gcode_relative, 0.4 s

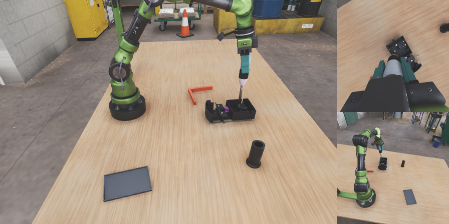R 512 -12 211, 17 -11 -98, -26 -96 6, 40. Camera 260 -793 579, -7 80 -60, 100 5 -5

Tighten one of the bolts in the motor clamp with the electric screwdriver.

G91 G1 X1.1 Y-3.1 Z-12.4 A0.0 B0.0 C0.0 S29.9
